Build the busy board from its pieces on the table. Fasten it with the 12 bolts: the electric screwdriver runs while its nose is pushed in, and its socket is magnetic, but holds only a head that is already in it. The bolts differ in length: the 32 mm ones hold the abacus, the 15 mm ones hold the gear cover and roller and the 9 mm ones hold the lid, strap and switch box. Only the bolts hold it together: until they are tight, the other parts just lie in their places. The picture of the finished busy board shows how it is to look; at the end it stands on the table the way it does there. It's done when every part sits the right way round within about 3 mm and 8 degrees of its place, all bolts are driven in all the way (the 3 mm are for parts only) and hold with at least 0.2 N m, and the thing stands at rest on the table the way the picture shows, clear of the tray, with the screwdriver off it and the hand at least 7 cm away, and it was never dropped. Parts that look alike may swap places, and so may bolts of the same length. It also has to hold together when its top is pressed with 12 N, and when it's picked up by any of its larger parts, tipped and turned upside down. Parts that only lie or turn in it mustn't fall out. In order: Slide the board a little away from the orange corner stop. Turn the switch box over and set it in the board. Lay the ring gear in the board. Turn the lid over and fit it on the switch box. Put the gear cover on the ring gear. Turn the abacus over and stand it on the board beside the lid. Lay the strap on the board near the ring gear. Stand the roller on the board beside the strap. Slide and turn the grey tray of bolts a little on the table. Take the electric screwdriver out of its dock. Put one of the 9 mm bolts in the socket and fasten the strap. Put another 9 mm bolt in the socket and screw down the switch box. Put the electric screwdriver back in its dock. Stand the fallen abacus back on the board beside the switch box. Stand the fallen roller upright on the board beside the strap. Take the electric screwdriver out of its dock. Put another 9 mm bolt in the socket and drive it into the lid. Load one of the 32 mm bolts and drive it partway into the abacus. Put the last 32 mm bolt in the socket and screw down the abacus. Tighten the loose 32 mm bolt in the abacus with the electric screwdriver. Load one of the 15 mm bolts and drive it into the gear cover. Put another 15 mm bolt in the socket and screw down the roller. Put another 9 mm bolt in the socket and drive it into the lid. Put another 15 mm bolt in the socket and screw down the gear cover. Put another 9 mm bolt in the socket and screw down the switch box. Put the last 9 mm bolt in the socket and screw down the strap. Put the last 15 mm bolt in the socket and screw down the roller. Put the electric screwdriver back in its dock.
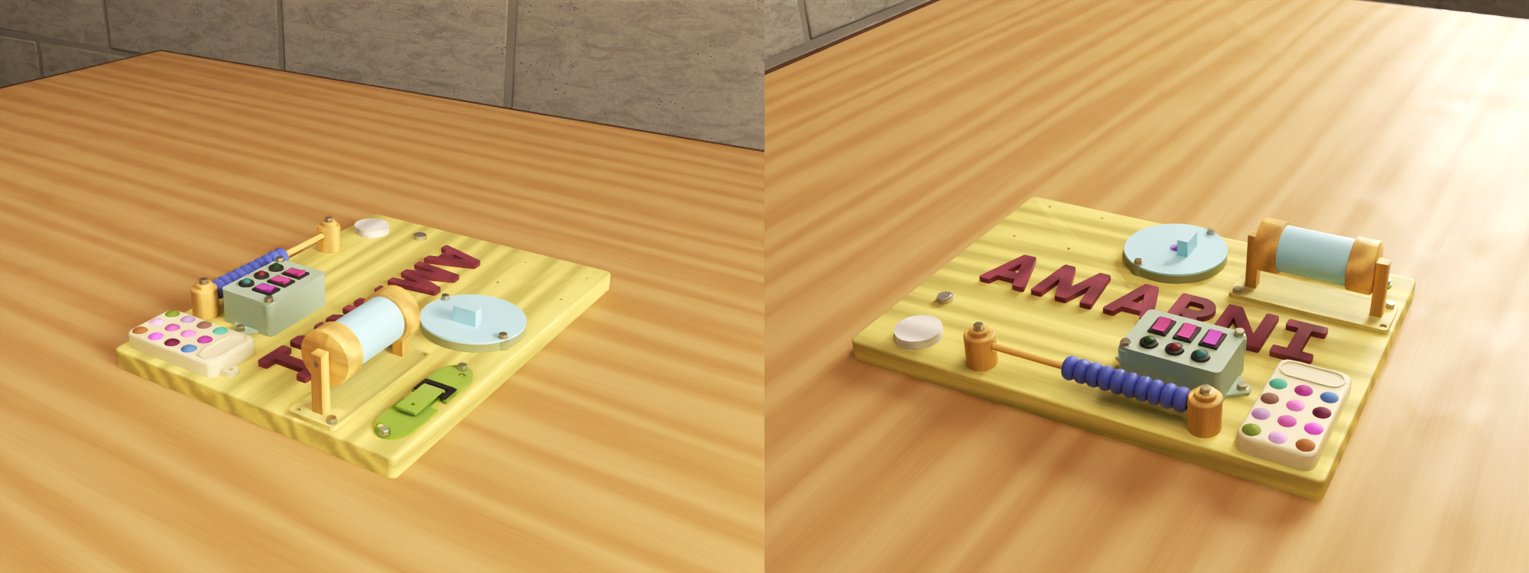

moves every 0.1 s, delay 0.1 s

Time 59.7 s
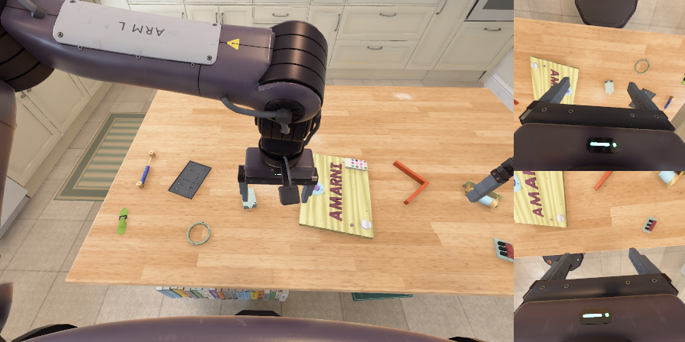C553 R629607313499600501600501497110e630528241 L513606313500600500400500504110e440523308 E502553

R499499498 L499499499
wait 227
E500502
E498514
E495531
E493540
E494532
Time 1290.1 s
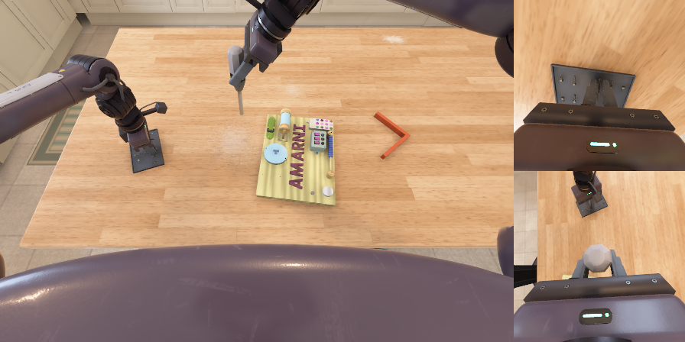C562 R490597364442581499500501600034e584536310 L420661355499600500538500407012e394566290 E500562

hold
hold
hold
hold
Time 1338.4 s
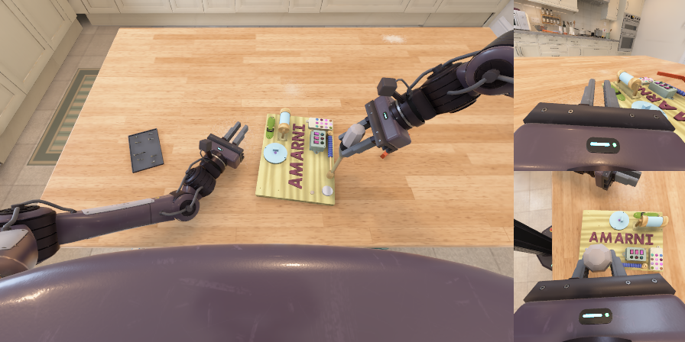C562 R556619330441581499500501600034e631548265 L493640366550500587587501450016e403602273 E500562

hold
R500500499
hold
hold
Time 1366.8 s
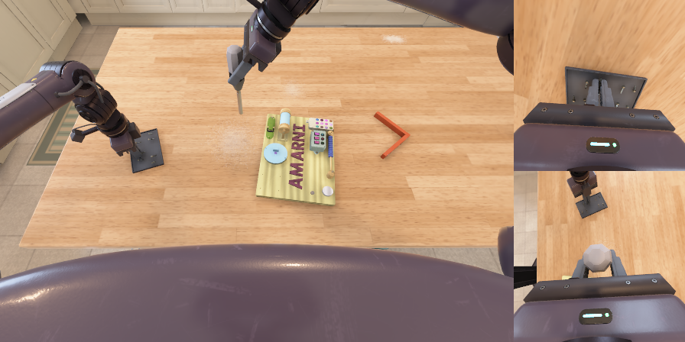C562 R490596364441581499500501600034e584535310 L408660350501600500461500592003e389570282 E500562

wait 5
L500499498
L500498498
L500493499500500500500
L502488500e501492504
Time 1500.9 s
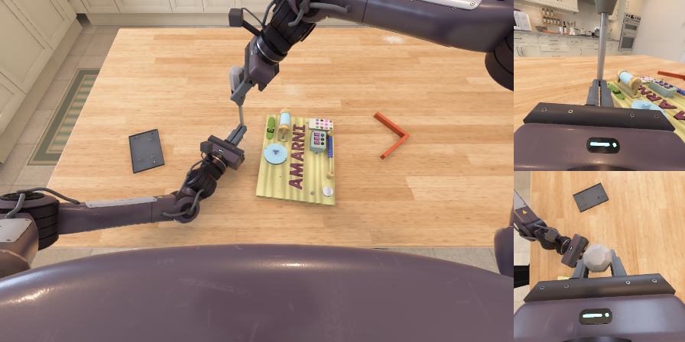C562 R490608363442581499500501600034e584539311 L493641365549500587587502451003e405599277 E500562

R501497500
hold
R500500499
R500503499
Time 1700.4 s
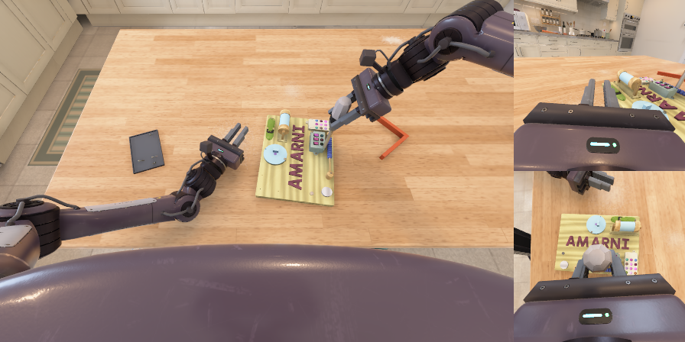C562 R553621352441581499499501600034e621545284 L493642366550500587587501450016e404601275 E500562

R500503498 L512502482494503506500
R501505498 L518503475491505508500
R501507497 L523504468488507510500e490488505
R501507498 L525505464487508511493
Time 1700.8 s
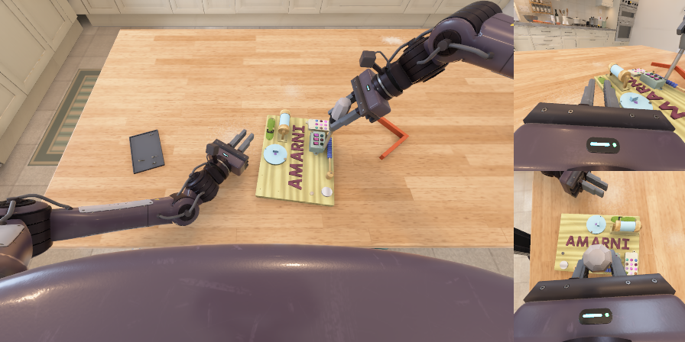C562 R553622353441580499499501600034e621545284 L499643359553512584584504446019e402599275 E500562

R500506498 L525504463486508511500
L525504463486508511492
L525503462486509511500
L525504461486509511494
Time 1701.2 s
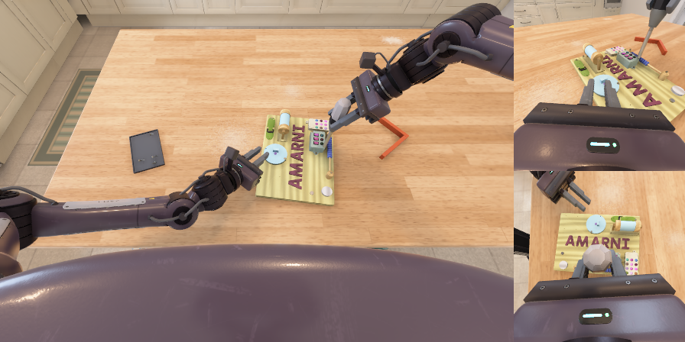C562 R553622353440580499499500600034e621545284 L510645343558537572576505435015e399594277 E500562

R500505497 L522504464487508510500
L519505467488508509500
R501506497 L513507476491506507500
L508509484494504505500
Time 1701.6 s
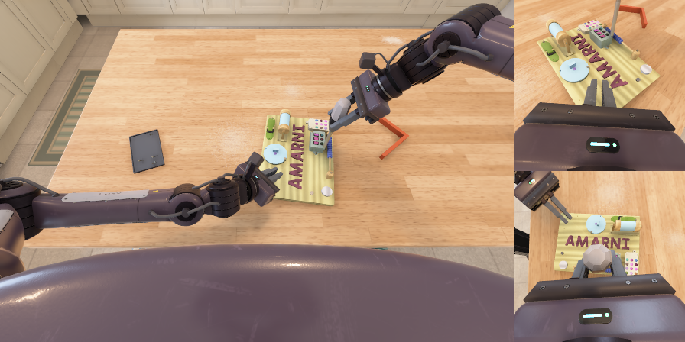C562 R553622353440580500499500600034e621545284 L520648327559559555567503426009e401593281 E500562

L504511492
R500506498 L501511497
L500509499
L500506500
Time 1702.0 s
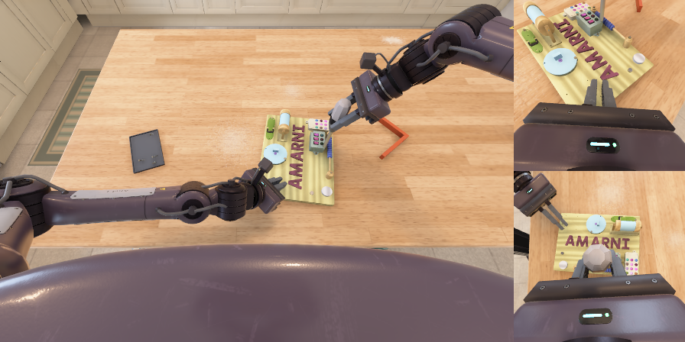C562 R553622353440580499499500600034e621545284 L522652323558565550564502423009e403595282 E500562

R500505498
hold
hold
R500505498
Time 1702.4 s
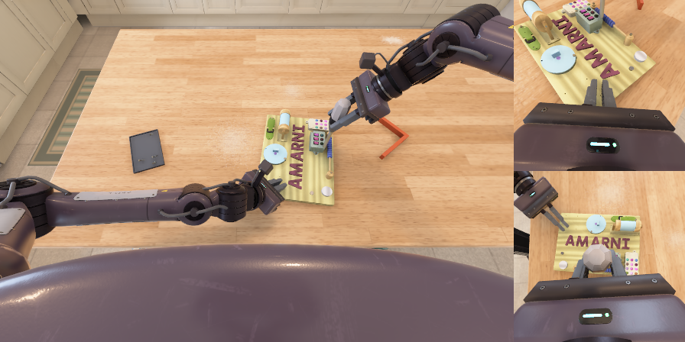C562 R553622353440580499499500600034e621545284 L522654323558564550564501423009e404595282 E500562

hold
hold
R500505498
hold
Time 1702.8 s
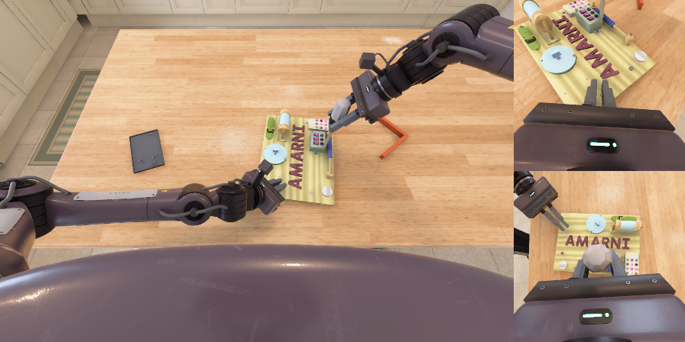C562 R553623353440580499499500600034e621545285 L522654323558564550564501423009e404595282 E500562

hold
R499505498
hold
R500505497
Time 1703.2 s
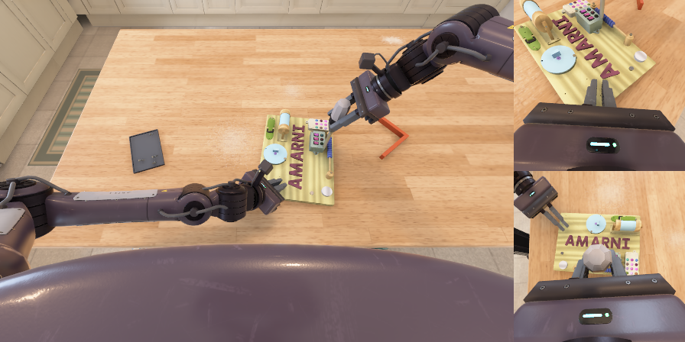C562 R553623353440580499499501600034e621545285 L522654323558564550564501423009e404595282 E500562

hold
L500500499
hold
R500505498
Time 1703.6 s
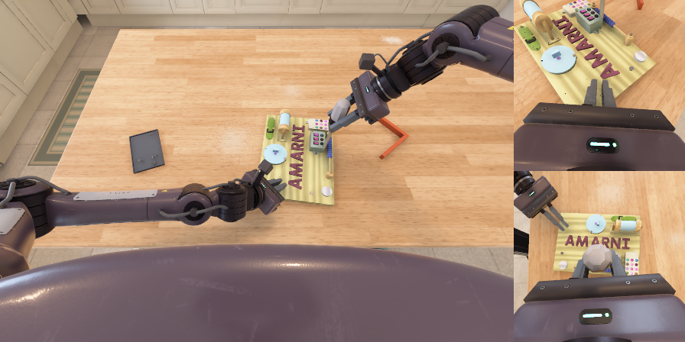C562 R553623353440580499499500600034e621546284 L522654323558564550564501423009e404595282 E500562

hold
hold
hold
R501505497
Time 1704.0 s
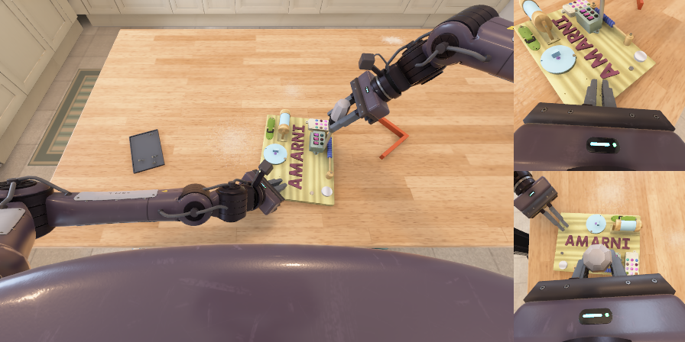C562 R553623353440580499499500600034e621546285 L522654323558564550564501423009e404595282 E500562

hold
hold
R500505498
hold
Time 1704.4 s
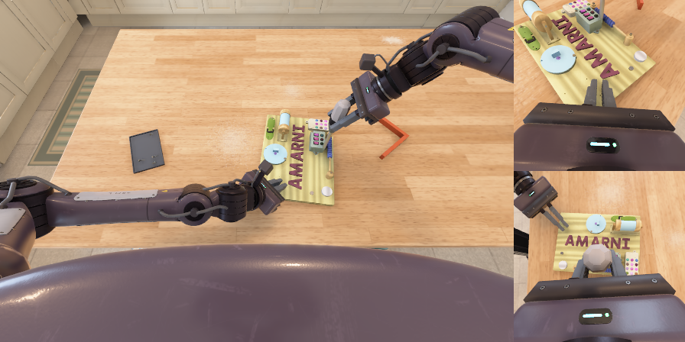C562 R553623353440580499499500600034e621546284 L522654323558564550564501423009e404595282 E500562

hold
hold
hold
hold
hold
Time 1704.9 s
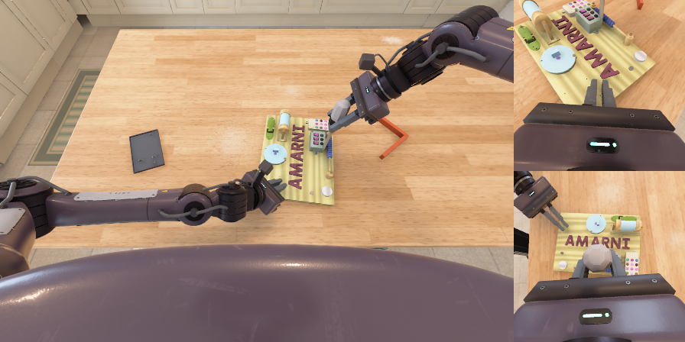C562 R553623353440580499499500600034e621546284 L522654323558564550564501423009e404595282 E500562

hold
R500506498
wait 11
L499501500
R500505498 L499503500
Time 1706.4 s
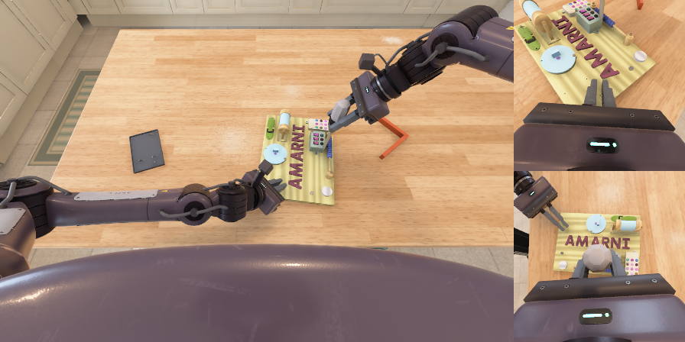C562 R553623353440580499499501600034e621546285 L522654323558564550564501423009e404595282 E500562

R500504498 L499504499
R499503498e498497502 L500504499
R499502498 L500504499e501499503
R499501498 L499503499
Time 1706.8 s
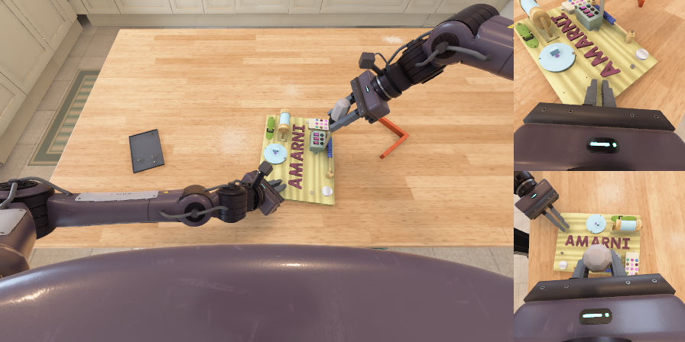C562 R553622353440580499499501600034e621544285 L522655323558565550564501423009e404595282 E500562

R499501498 L499502500500500500500
R499501498 L499503499
R499500498 L499503499
R499500498 L498504499
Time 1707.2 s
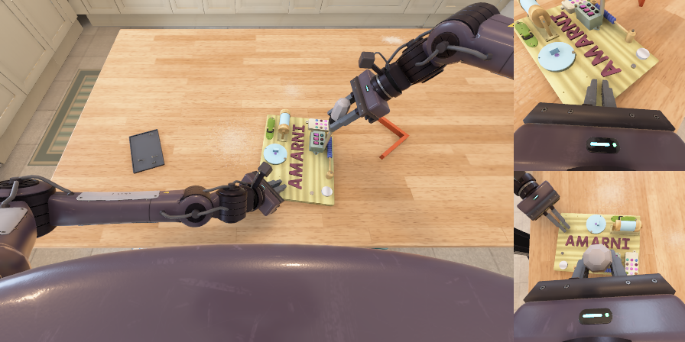C562 R553622353441581499499501600034e621544285 L522656324558564550564501423009e404595282 E500562

R499500498
R500499498 L498505498
R500497498
R500495498
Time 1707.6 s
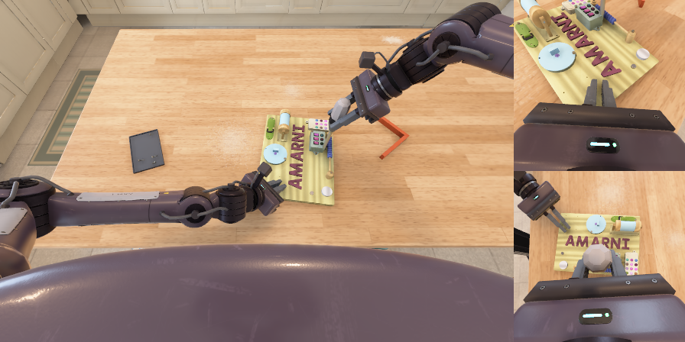C562 R553622352441580499499500600034e621544284 L522656323559564550564501423009e404595282 E500562

R499490498
R499485498 L498505498
R499487499
R499491500
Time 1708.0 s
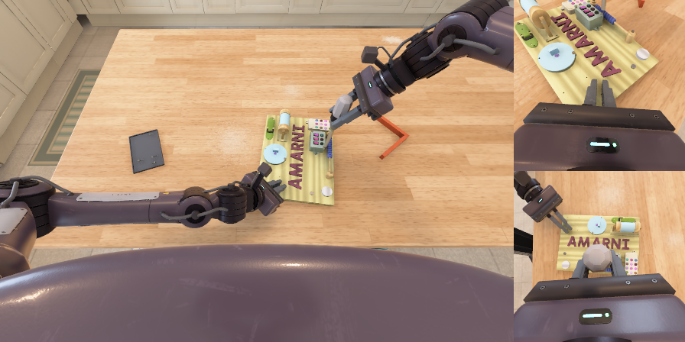C562 R553618352441581499499501600034e621543284 L522656323559564550564501423009e404595282 E500562

hold
R499498500
hold
hold
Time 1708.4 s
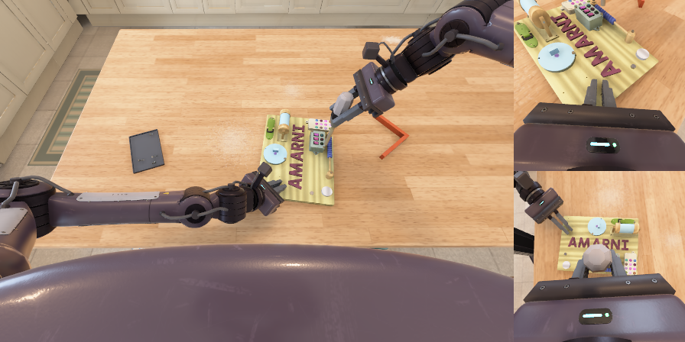C562 R553617352441581499499501600034e621542284 L522656323559564550564501423009e404595282 E500562

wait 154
R500495499 L498504498
R500492499 L498502499
R499487499 L498498499
R497484500 L498494499
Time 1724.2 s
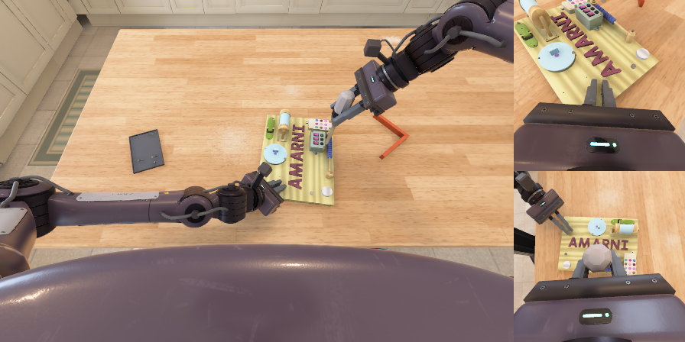C562 R553615352441581499499501600034e621542283 L522656323558564550564501423009e404595282 E500562

R492483501 L499487499499500500500
R486485502 L496483499497498499500
R478488503 L488484501493494498500
R472491503 L479487504489489497500
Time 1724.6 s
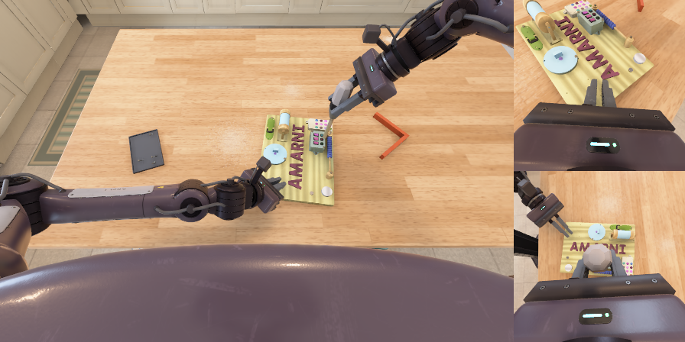C562 R549609353441581499499501600034e620540284 L521651323558566548566498425009e402594282 E500562

R470493504 L468494507483484495500
R470493505 L460500508478480493500
R469493504 L455503509477477493500
R469493504 L454504509477475494500
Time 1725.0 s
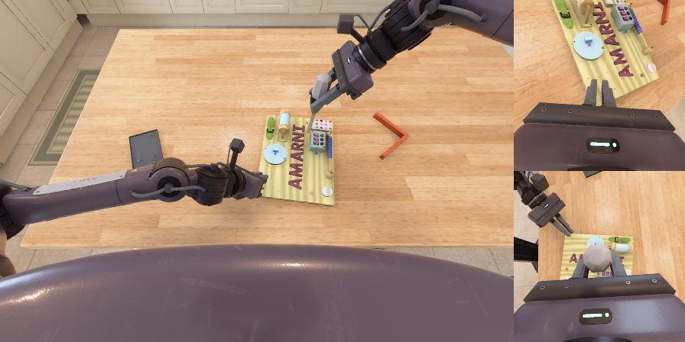C562 R536606356441581499499501600034e615539290 L506649327551574543581474448009e395589278 E500562

R469493504e483496516 L454504509477473495500
R469493504500501500500 L455504510477472496500
R470493504 L455504511478472496500
R471493505 L454504511480471497500
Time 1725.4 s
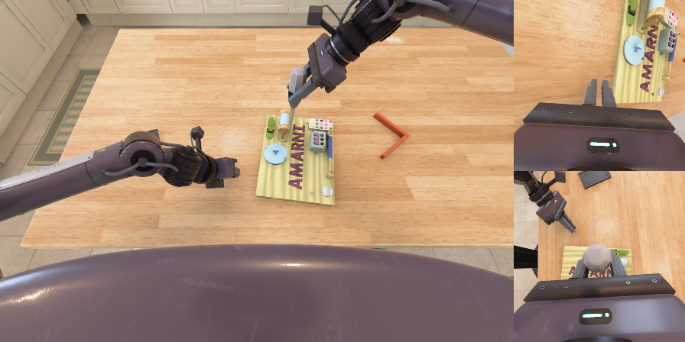C562 R523604358441581499500501600034e609538296 L486651331541584535590457496009e389584273 E500562

R470494505 L454504510481470498500
R470493504 L454503509481470498500
R471493503 L454503509482469499500
R471492503 L455503508484469500500
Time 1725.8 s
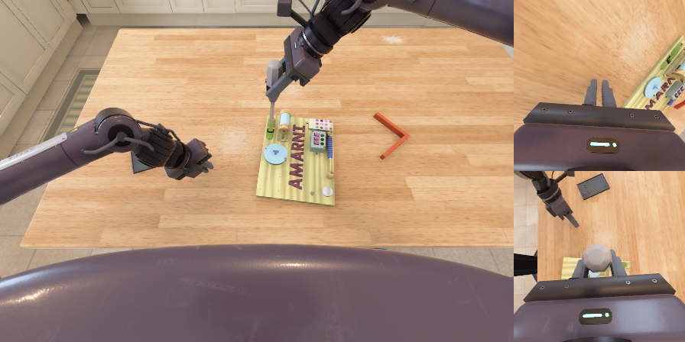C562 R510602360441581499500501600034e600538303 L465653335531592525578460548009e386580271 E500562

R471493504e476495512 L454502509485468501500
R472493504 L454502511485468502500
R474493504501500500500 L455502511486468503500e504495511
R477494503 L456502511488467504500
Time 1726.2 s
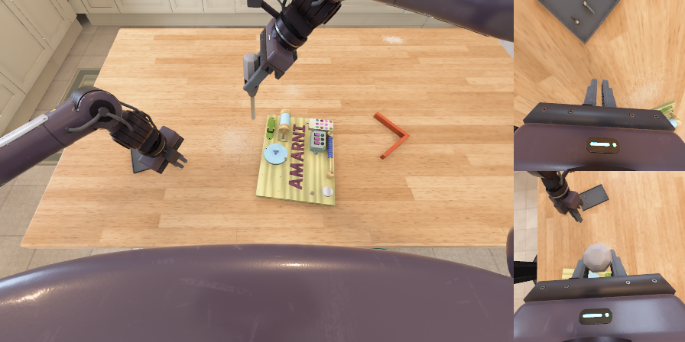C562 R497599362441581499500501600034e591536308 L444655340519597516545477586009e385577272 E500562

R484495502 L456501510489467505500e504491514
R491495500 L457501509490468505500e504485517
R497496499 L459500510491470506500e505482518
L464500508493473506500e507484518
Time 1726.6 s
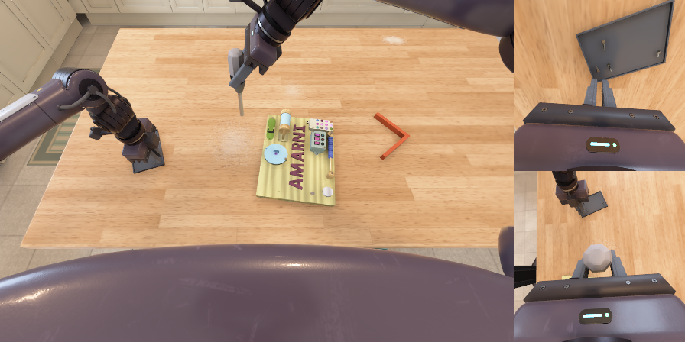C562 R490598363441581499500501600034e585535310 L425656344507600505499495600009e386572276 E500562

L474500506495480505500e506488514
L484500502497487503500
L492499500499494502500e503496506
hold
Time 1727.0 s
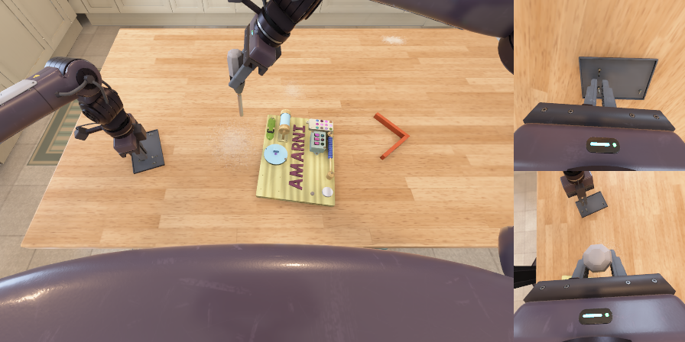C562 R490598363441581499500501600034e584535310 L415656346501600499472501596009e388567281 E500562

hold
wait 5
R501498499
hold
hold
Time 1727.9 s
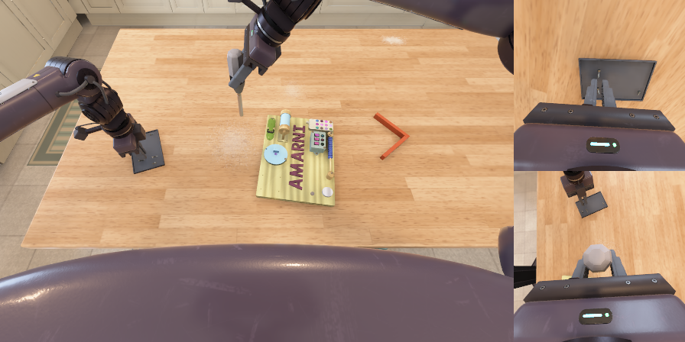C562 R490598364441581499500501600034e584535310 L414656346500600500472500596009e388566282 E500562

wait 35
L500501498500501500500
L499503498500502500500
L498505497500503500500
L499505496500504500500
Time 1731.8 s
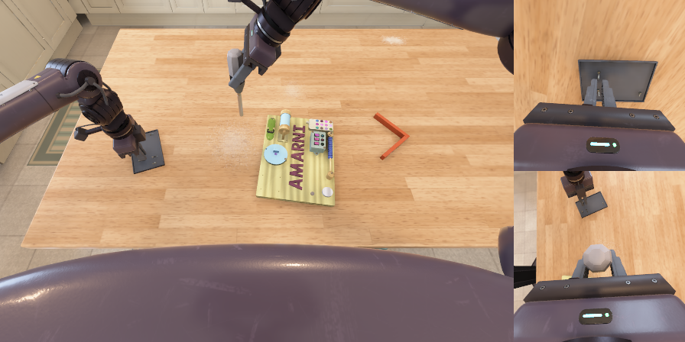C562 R490598364441581499500501600034e584535310 L414658346500600500474501597009e388567282 E500562

L498506496500504500500
L498506497500504500500
L499505497
L501503498501501500500
